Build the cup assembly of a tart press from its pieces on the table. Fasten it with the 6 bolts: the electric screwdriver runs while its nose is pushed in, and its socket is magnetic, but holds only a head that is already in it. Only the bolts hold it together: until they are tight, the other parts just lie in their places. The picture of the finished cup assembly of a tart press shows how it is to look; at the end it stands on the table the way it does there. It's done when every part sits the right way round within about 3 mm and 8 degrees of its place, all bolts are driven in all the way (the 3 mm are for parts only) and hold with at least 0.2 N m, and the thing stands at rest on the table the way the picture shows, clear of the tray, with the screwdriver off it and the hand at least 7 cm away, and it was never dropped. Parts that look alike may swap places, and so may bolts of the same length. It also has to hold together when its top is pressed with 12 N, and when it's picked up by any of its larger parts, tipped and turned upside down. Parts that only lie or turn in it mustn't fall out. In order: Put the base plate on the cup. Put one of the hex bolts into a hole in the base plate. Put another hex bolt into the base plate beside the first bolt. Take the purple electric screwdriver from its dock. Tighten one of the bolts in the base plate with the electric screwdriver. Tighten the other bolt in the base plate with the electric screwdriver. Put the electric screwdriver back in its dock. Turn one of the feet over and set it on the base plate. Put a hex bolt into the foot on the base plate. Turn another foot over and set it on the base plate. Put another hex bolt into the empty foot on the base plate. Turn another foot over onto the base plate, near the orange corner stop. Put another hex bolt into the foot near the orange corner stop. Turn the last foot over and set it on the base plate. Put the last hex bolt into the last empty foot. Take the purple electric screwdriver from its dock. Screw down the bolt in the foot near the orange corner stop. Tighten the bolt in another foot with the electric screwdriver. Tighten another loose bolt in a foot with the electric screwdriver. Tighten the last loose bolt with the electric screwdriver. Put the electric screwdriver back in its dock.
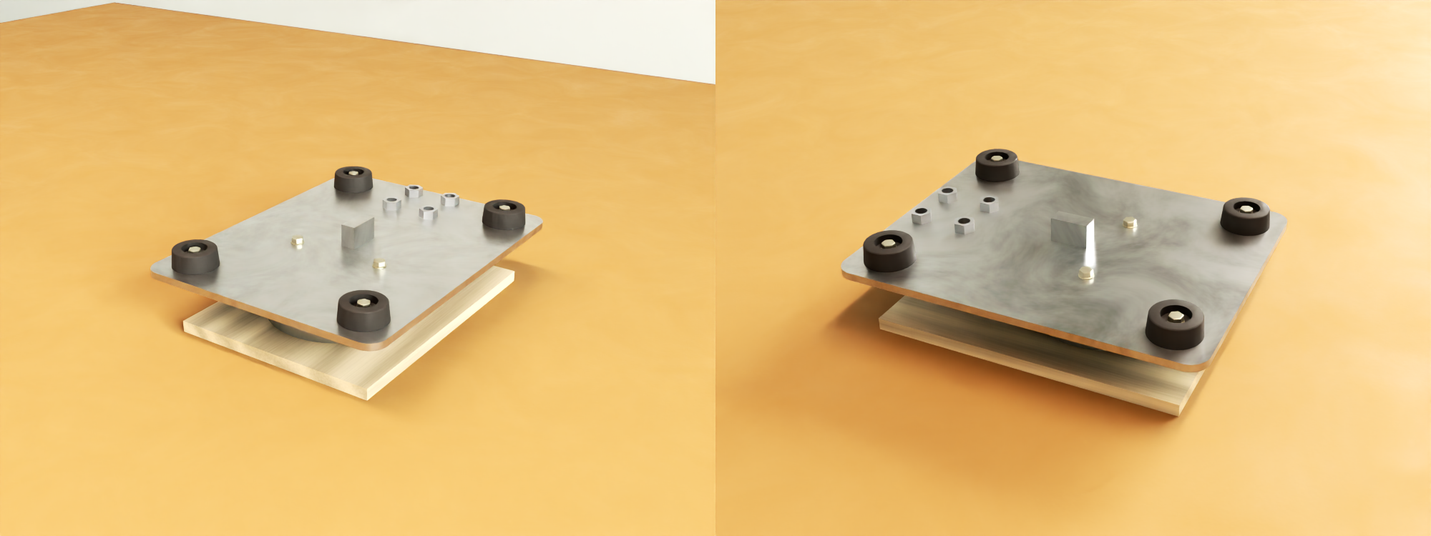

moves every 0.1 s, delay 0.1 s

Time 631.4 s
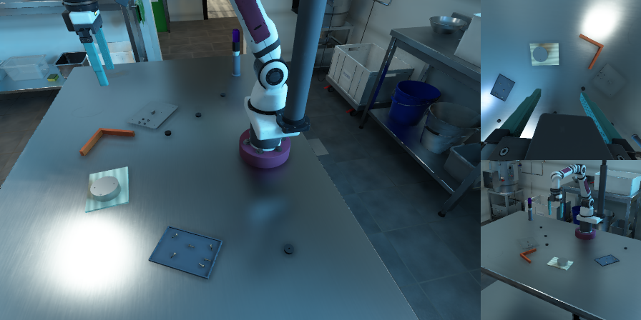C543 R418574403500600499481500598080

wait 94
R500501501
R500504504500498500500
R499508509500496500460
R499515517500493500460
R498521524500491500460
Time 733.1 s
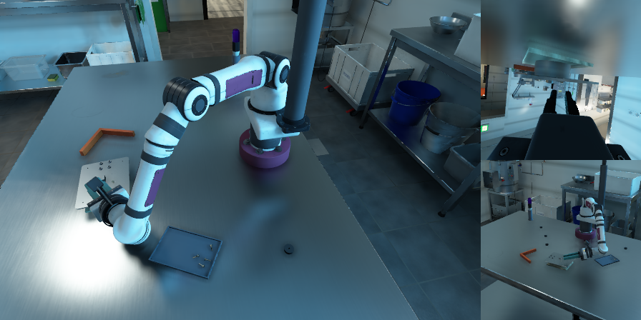C543 R401632366431523569429501429016

hold
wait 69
R501499500
R503499504499502500500
R505498509498504500540
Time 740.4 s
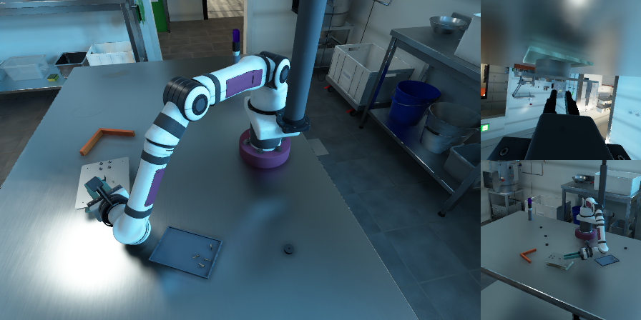C543 R401631366432523569429501430016

R508495518496507500500
R512493526494511501500
R517491533493515501500
R520490538492517501500
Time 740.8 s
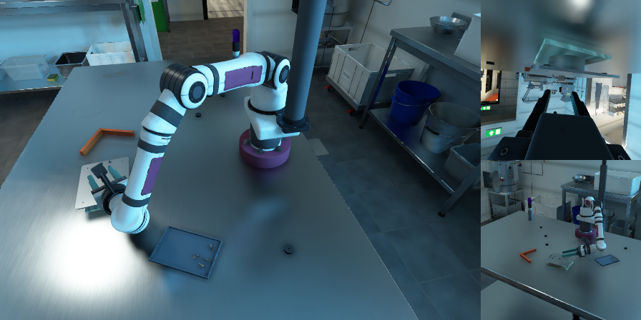C543 R405629375440527575421496438049

R520489541491518502500
R520489542490518503500
R521490542490519503500
R521490541491519502500
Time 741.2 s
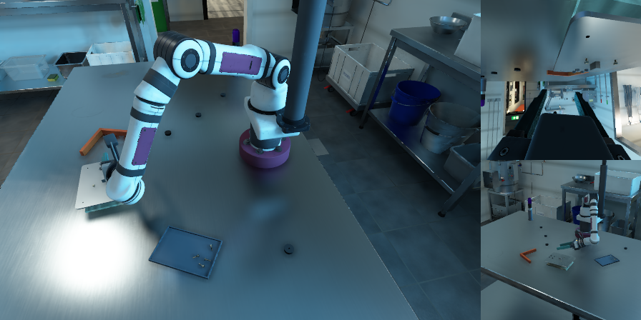C543 R413625392458537583409486460056

R521490540491519502500
R521490539491519503500
R520491538492519504500
R520491538492519504500
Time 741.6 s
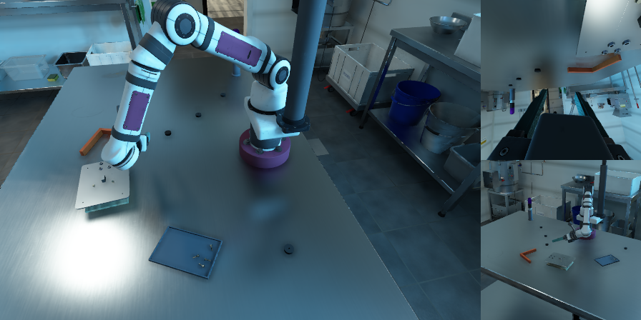C543 R422621408478547585403479487056

R521491539492518505500
R521491540492518505500
R521490540492518505500
R520490539492519505500
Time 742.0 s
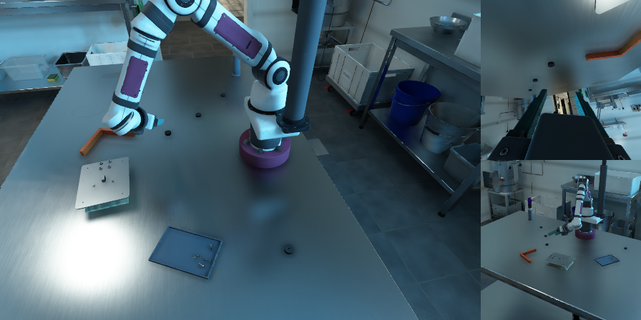C543 R430618425495557582405472514056

R520491539493519506500
R520491539493518506500
R519491538493518506500
R518491537493518506500
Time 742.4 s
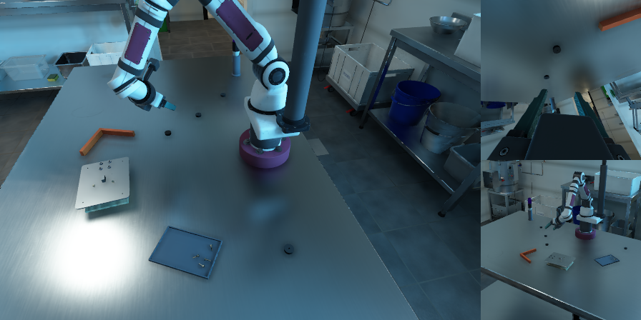C543 R438614441510566574415468541056

R518491537494518507500
R519491537495518507500
R519491537495518507500
R519491537495517508500
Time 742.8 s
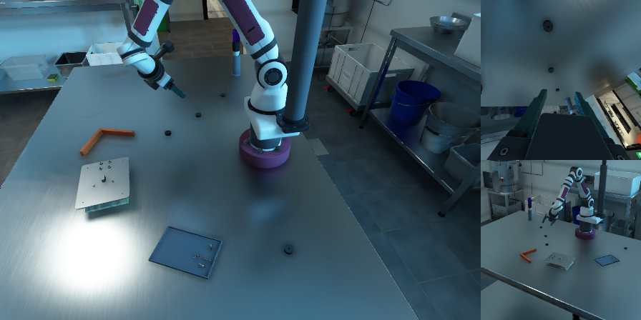C543 R446610457521575563431465564056

R518491537495517508500
R518491537495518508500
R517491539496518508500
R517491540497517508500
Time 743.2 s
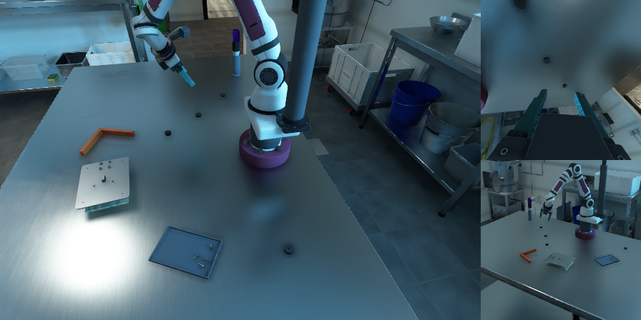C543 R454607472527583550454465582056

R517492539497517508500
R517492538497518508500
R516493538497518509500
R516493539498517509500
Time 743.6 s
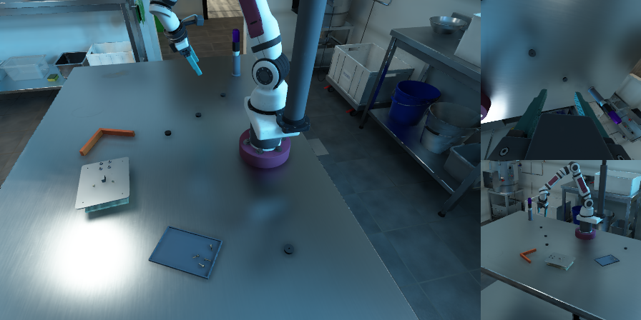C543 R461604488527589538481467592056

R516492539498517509500
R516490538498517509500
R516491538499518509500
R515492538499517509500
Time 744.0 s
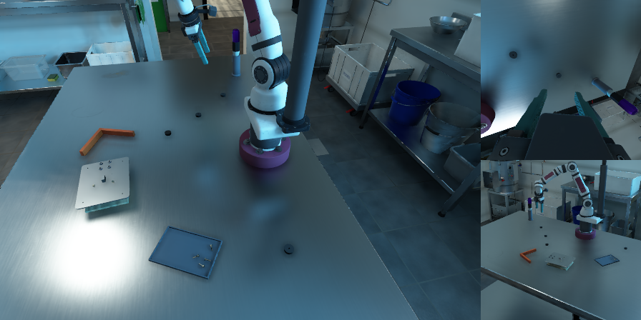C543 R468600503523594527508471595056

R515491539500517509500
R516491538500517509500
R516491539500518510500
R516491540500518510500
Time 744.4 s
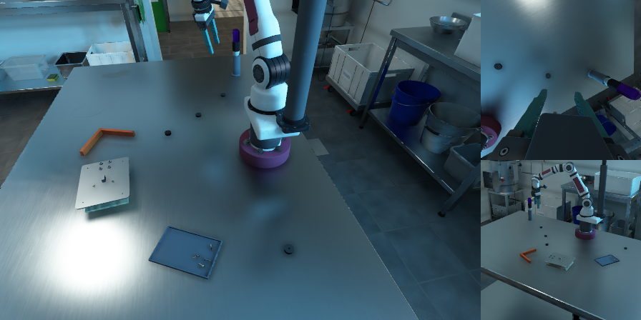C543 R474597518516597520535476590056

R516492540501518510500
R515493539502517509500
R515493540502517509500
R515492541502518510500
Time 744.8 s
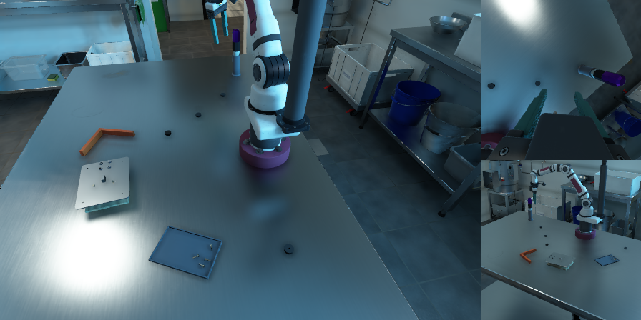C543 R480594534507598516560483578056

R515492541502518510500
R515493541503517509500
R515493541503517509500
R515493540504517510500
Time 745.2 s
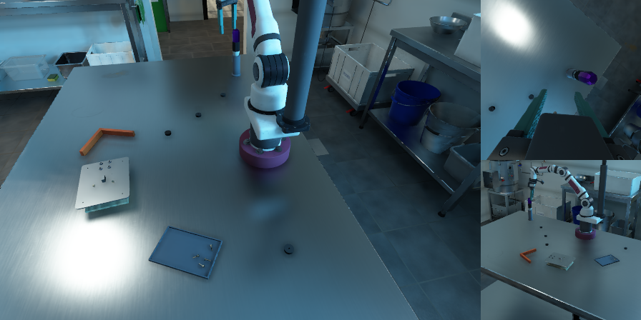C543 R486591551498598517579491560056

R514493538504516509500
R513495534503514507500
R509496526503510505500
R506498517502507504500
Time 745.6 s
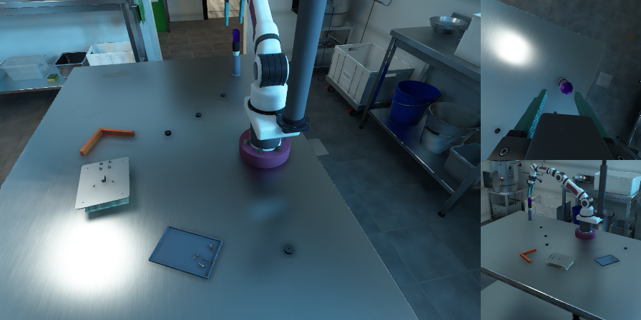C543 R492588565491597521591499541056

R503499510
hold
R500500502501500500500
hold
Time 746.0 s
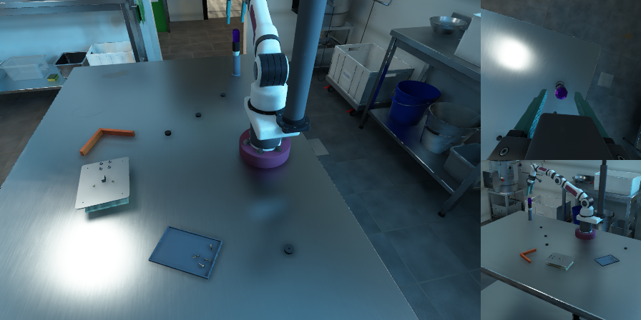C543 R493588568489597523593501538056

hold
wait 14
R500501500
R500505500
R500510501
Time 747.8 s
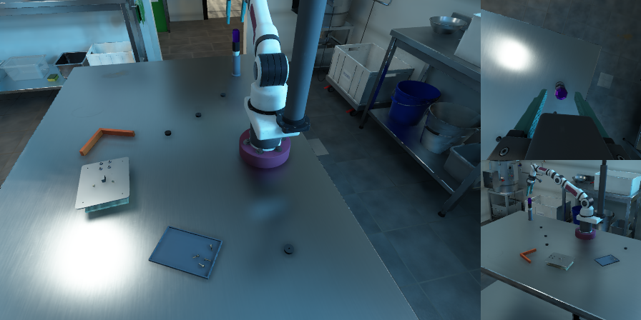C543 R493588568489597524593501538056

R500518501
R500525502500501500500
R501529502500503500500
R501531501500504500500
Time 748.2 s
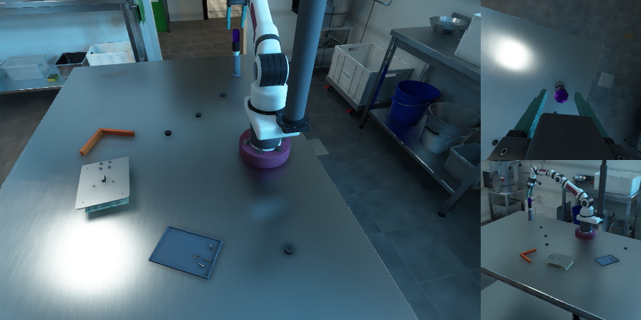C543 R493595569489597523593501537056

R501532500501505500500
R501531499501505500500
R501528499500505500500
R500524500
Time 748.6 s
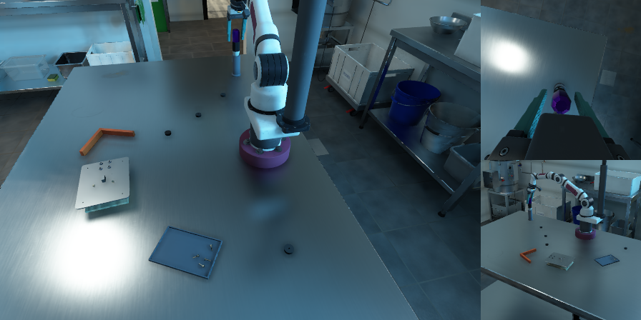C543 R493608569491596525595501531056

R500520501500502500500
R500515500
R500510500
R499505501
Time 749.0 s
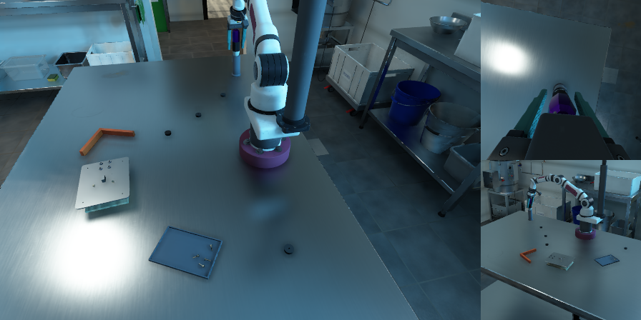C543 R493617569492597525596501528056

R500502501
hold
R500500500
R500500500500500500460
R500500500500500500460
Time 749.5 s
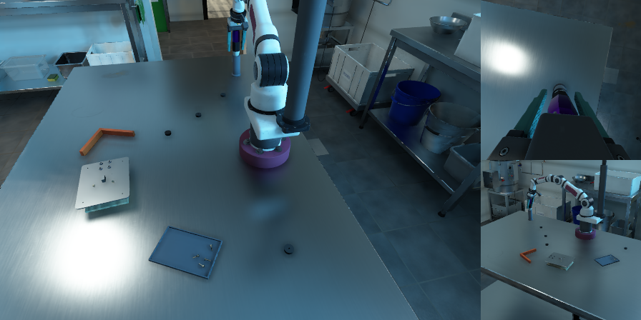C543 R493618569492597525596501528056

R500500500500500500460
R500500500500500500460
R500500500500500500490
R500500500500500500490
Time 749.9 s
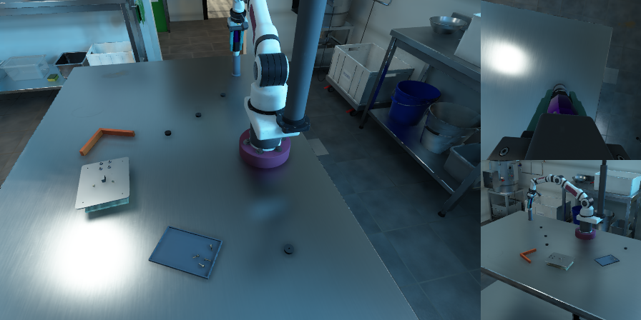C543 R493618569492597525596501528033

R500500500500500500490
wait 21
R500499500
R500497500
R500493500
R500485500
R500479500
R500471501
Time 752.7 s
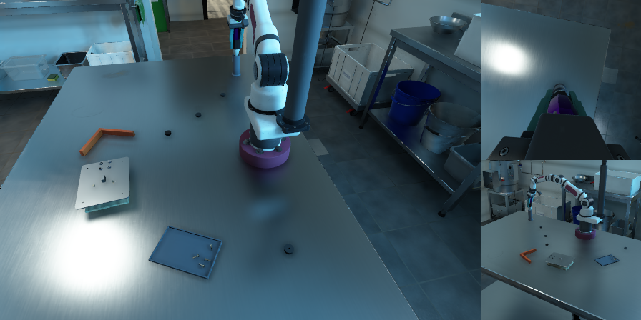C543 R493615569492597525596501528033

R501465500
R500459500
R499458497
R495464489
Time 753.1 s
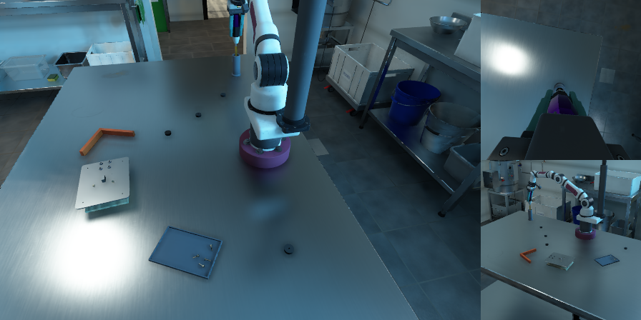C543 R493600569492597525596501528033

R491473479499500500500
R484484467498500500500
R479493458497500500500
R477498453496500500500
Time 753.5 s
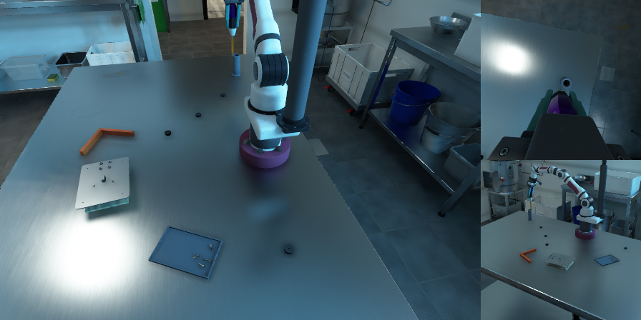C543 R488590559492597524596501527033

R477500450496500500500
R476500448496500501500
R476501448496500500500
R476502449
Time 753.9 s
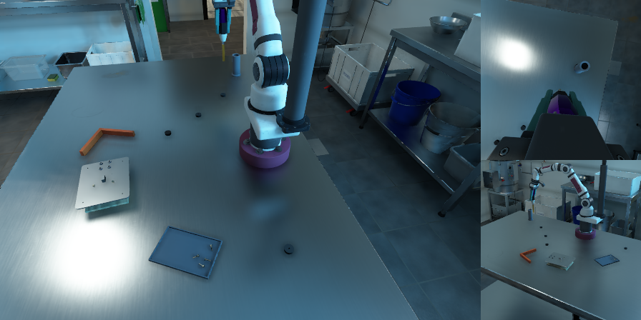C543 R479591539491597521596503527033

R475503449497500500500
R475503448496500500500
R475503449
R474503449497500499500
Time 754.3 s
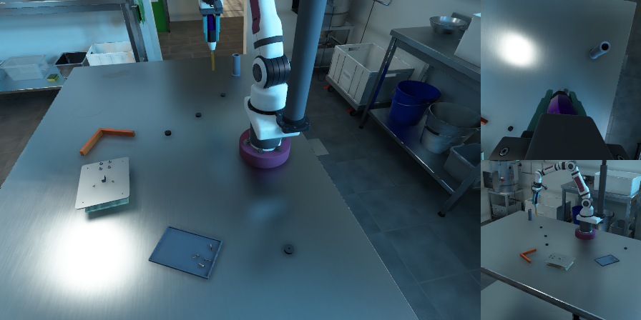C543 R469592518492598518596503527033

R474504450
R474505450
R474505449498500500500
R474504449498500499500
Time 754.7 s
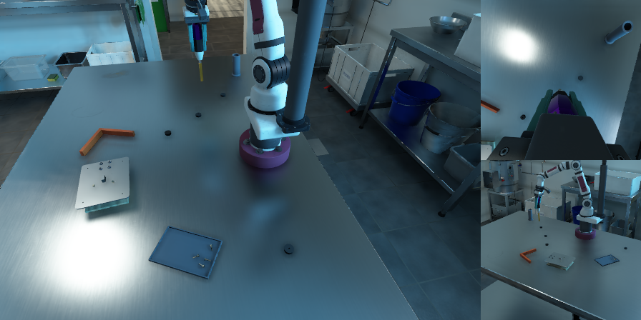C543 R459594497493598517596502527033

R475504449
R475504449498500499500
R475503449
R474503450
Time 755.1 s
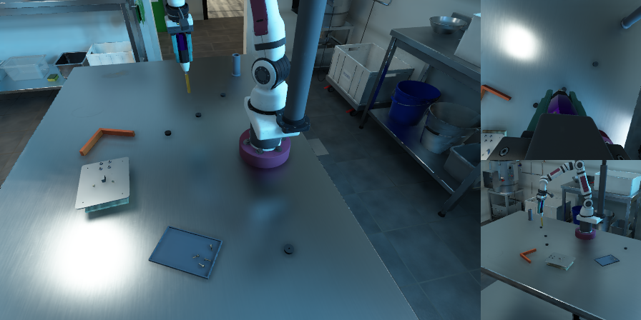C543 R448596477495599516596500526033

R474503450499500500500
R475504450
R477504450500500500500
R476504450
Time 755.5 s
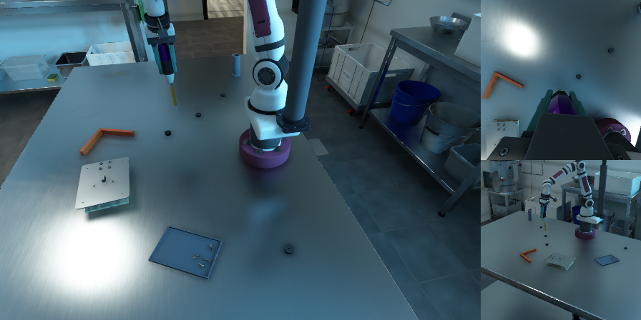C543 R438597457496599517597499526033

R475503450500499500500
R474504449
R474504449500500500500
R474504449500500500500
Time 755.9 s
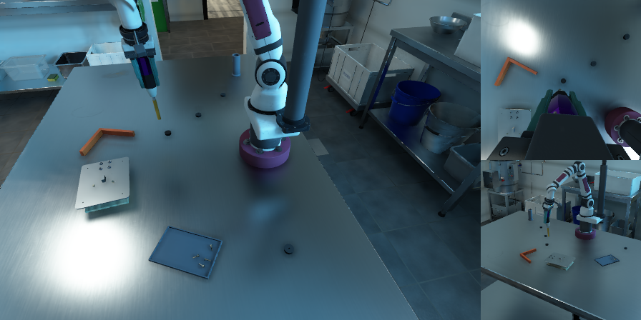C543 R428599436497598518596498527033

R474504450500499501500
R475504451501499502500
R475504451
R475504450501500501500
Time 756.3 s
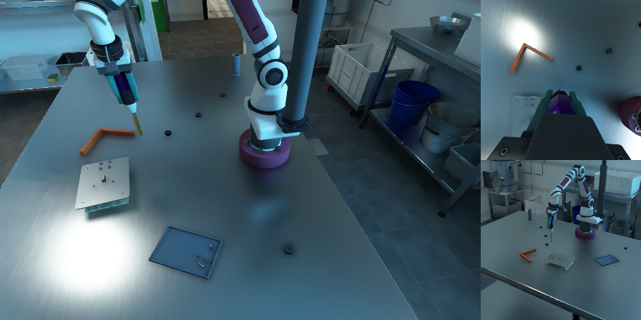C543 R418600416496598521596498527033

R475504450501500501500
R475505449501499502500
R475504449501499503500
R475504451501499503500
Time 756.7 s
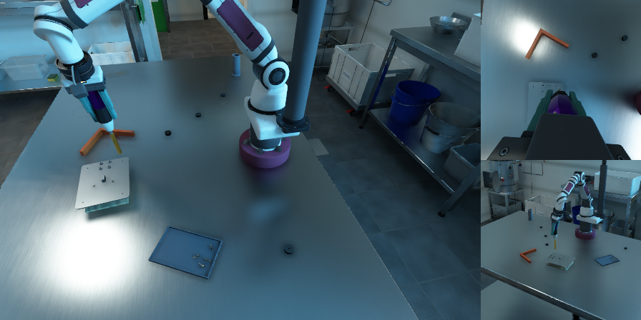C543 R408602395495597523596498527033

R477505456
R481507464500499502500
R485507473
R491506483500499502500
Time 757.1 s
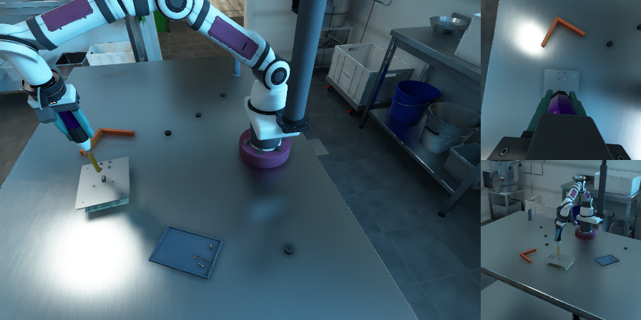C543 R399604379493597525596500527033

R496504491
R499502496
R499500499500500500500
hold
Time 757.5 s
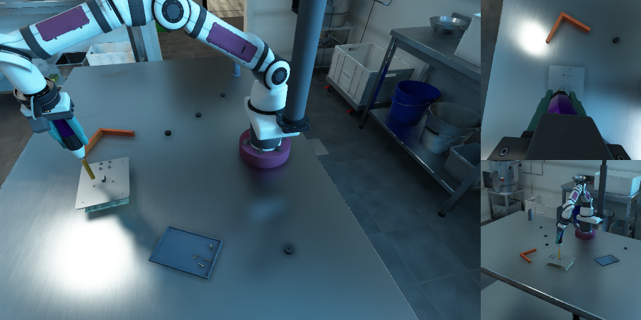C543 R398606375491596525596502528033

hold
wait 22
R500500499
R501500496
R501501493
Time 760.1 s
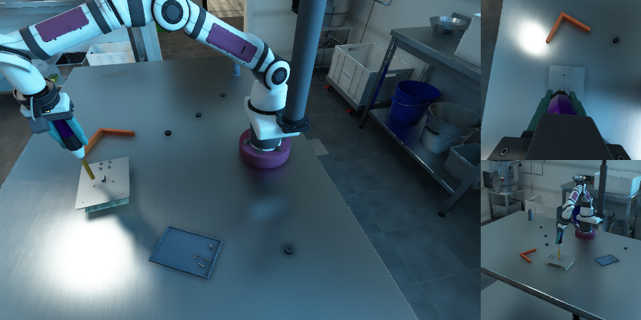C543 R398606375491596525596501528033

R501502491
R501503492
R501502495
R500501498
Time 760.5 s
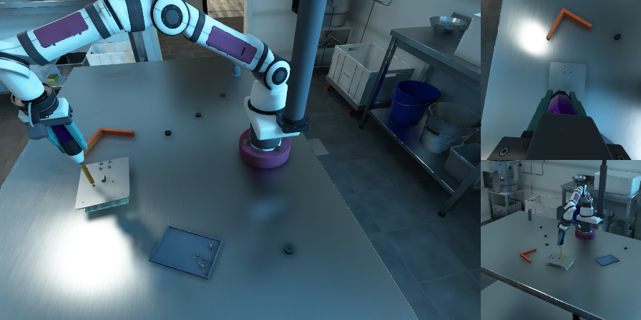C543 R398607372491596525596501528033

hold
hold
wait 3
R500500500
R500502499
